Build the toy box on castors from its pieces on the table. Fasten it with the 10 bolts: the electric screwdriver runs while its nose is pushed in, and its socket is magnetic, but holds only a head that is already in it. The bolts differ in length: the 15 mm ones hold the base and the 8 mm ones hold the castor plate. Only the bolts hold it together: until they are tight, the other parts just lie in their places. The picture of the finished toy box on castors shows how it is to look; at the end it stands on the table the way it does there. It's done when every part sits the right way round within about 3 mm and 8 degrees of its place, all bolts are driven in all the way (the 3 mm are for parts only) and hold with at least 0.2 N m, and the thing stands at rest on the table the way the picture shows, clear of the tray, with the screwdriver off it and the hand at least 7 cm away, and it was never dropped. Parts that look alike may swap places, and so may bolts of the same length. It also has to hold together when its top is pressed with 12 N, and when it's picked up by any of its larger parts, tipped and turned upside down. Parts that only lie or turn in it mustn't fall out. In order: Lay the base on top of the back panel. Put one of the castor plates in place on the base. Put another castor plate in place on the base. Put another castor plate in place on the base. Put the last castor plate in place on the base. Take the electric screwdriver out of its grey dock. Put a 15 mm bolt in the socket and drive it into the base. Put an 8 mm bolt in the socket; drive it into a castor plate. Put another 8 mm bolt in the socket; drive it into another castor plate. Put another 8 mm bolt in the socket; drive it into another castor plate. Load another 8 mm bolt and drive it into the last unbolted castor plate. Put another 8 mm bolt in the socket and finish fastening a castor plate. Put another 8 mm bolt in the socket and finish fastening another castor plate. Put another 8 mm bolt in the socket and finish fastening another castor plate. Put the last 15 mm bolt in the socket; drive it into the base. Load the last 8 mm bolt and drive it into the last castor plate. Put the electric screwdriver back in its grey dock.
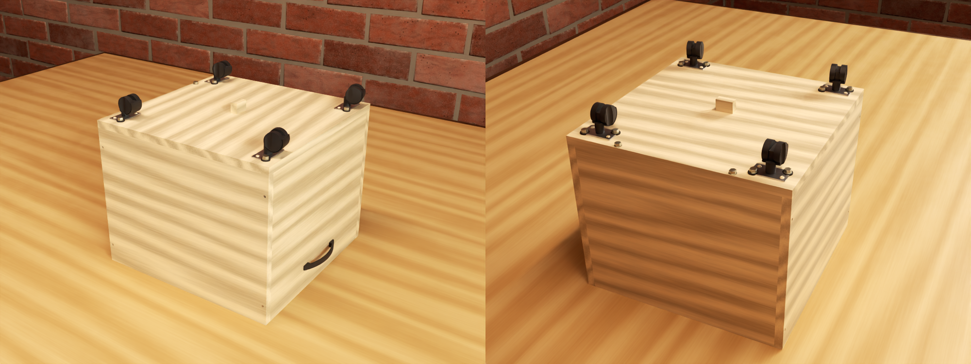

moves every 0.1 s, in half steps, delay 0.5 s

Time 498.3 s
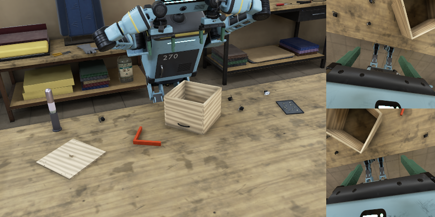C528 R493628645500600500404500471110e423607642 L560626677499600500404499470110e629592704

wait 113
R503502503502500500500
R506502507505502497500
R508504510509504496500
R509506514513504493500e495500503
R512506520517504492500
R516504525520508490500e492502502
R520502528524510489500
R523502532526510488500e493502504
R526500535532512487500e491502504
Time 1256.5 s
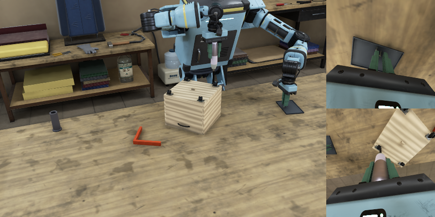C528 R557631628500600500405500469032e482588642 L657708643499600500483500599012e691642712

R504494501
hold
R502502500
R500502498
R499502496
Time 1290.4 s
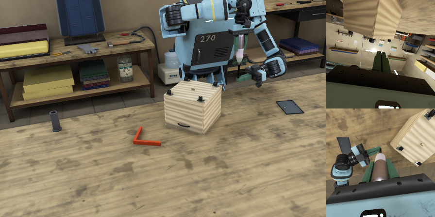C528 R587623627500600500405500468032e512581640 L587661627409510459541500409001e665672719

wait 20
L498500500500500500514
L498500500500500500511
hold
hold
R500490502 L509504504
R500478502 L525508511e517500515
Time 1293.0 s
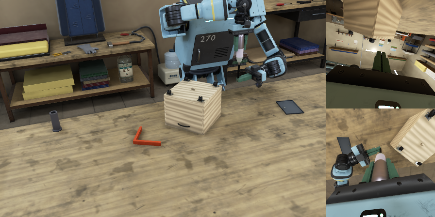C528 R587623627500600500405500468032e512581640 L587662627409510459541500409002e665672719

R491468506 L538516514489502488500
R474464514 L544524513469506468500
R447468521e448480507 L545530511452514449500
R418482528 L547538508442520437500e542468497
R402494531 L551542508438528431500
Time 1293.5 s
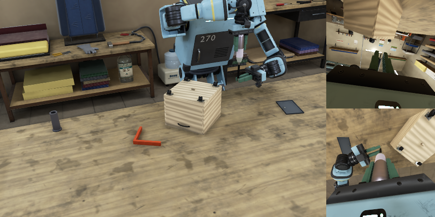C528 R587622628500600500405500469032e512580640 L588662628409510459541501409012e666672721

R400496531 L555536507438534431500
R398504532 L555544511443540432500
R397498534 L555538511443544434500
R395496535 L555536511445550434500
R395498535 L557536510449556435500
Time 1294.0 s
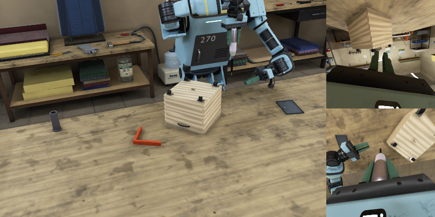C528 R574615633500600500405500469032e496577642 L600670631413532462521452414012e677666722

R405506532 L559538510454562438500
R420520529 L559540508459566439500
R447530519e447520532 L557540508465570442500
R475536507 L557538508470574443500e514464479
R496534501 L557536510474578446500
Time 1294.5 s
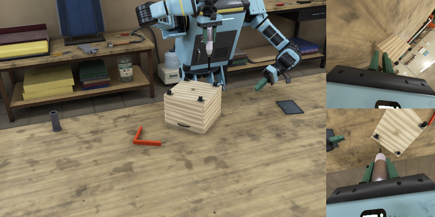C528 R546616642500600500405500469032e469582650 L615680633429563468451424458012e685657720

R502524502 L559530508477582450500
R502518502 L558536514484584452500
R502508502 L560528512488586453500
R500504502 L559530510495588456500
R500504502 L557532510501586459500
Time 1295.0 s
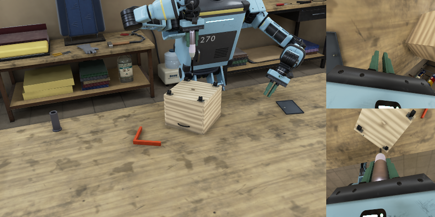C528 R531623647500600500405500468032e457587656 L631691636455587480413461529012e689648716

L549532508505574466500
L534532505505554476500
L521530502503532487500
L509522502
L502514502
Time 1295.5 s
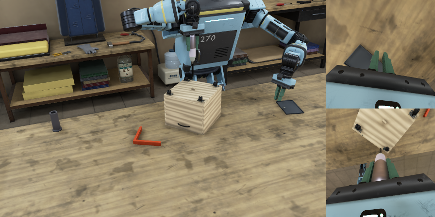C528 R532627647500600500405500469032e457588656 L647700638485599494455499589012e689642710

L500508500500500500500
L500506498
R500500500
hold
hold
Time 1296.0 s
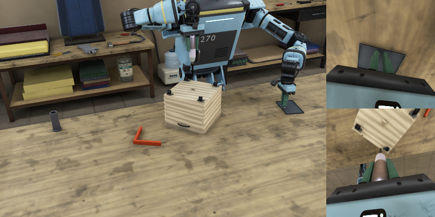C528 R532627647500600500405500469032e457588656 L654707640499600500489500599012e688642709

hold
hold
hold
hold
hold
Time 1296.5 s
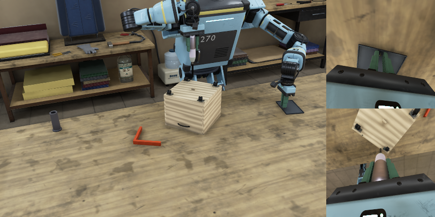C528 R532627647500600500405500469032e457588656 L654708639499600500489500599012e687643708

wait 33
R500500502
R502502502
R502502500
R500502498
hold
R500500500
R500502502
R500504502
R498502502
R499500504
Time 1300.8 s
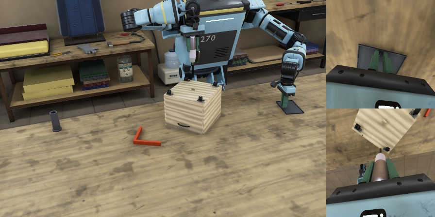C528 R532628647500600500405500469032e457589656 L654708639499600500489500599012e687643708

hold
R501502504
R499500504
R497498505
hold
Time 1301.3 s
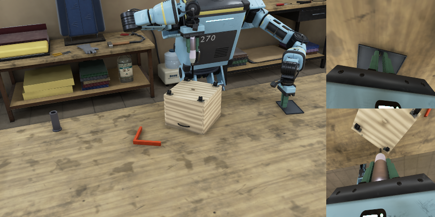C528 R532629648500600500405500469032e456589656 L654708639499600500489500599012e687642708

R498500498
R499500496
R501498494
R503498495
R503498495
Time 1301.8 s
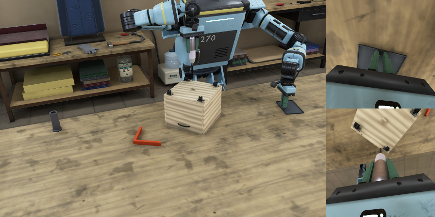C528 R531629648500600499405500469032e456589656 L654708639499600500489500599012e687643708

R502498498
R500498502
R501500506498500500500
R501500504
hold
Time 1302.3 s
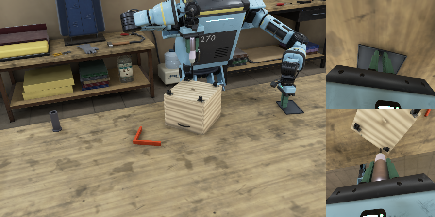C528 R532629647500600500405500468032e456590656 L654708639499600500489500599012e687643708

hold
hold
hold
hold
hold
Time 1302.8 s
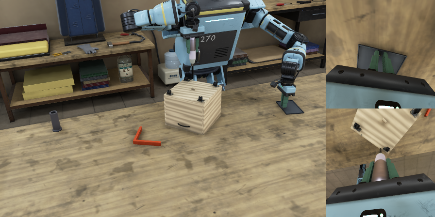C528 R532630648500600500405500468032e456590656 L654708639499600500489500599012e687643708

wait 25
R500502502 L506502501
R500504502 L513506503
R502506502 L511508504
R502506502 L504508501
R500506502 L500508500
R500508500 L498508498
R500510500 L498506498
R502510500 L498504500
R500510500
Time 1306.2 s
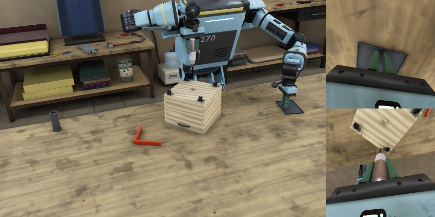C528 R532631648499600499405499469032e457590656 L656709640499600500489500599012e688643709

R500510500 L500502502
R500510500502500498500 L502502500
hold
R500510502 L500502498
L500502498500500500488e502494498
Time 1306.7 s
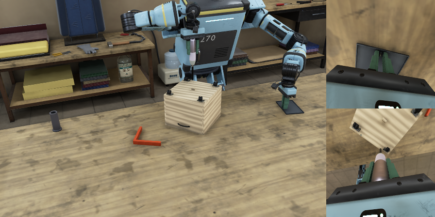C528 R532632648499600499405499468032e457590655 L655711640499600500489500599012e687643709

hold
hold
hold
hold
hold
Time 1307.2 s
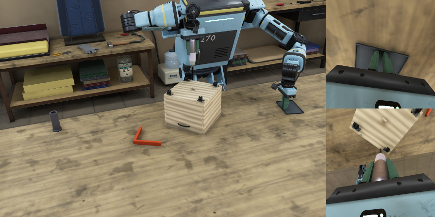C528 R532632648499600499405499468032e456591656 L656711640499600500489500599011e687643709

hold
hold
hold
hold
hold
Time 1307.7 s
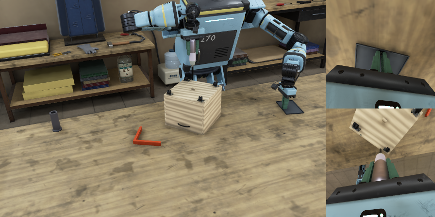C528 R532632648499600499405499468032e456591656 L656711640499600500489500599006e688643709

L500500500
L500494500
L504490501500502500500
L515490501500508500500
L521494502500512500500
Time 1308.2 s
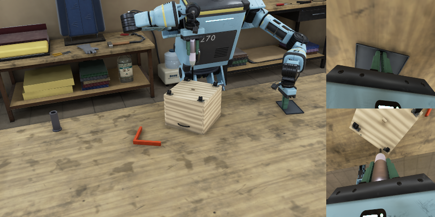C528 R532632648499600499405499468032e456591656 L656711640499600500489500599006e688643709

L516502501500508500500
L508510500500504500500
L502510500
L500506500
hold
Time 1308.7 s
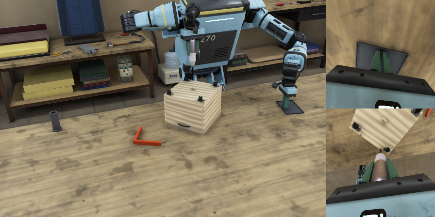C528 R532633648499600499405499468032e456591656 L658710640499600500493500600006e689642710

L500502500500500500514
L500502498500500500506
hold
L500502500
hold
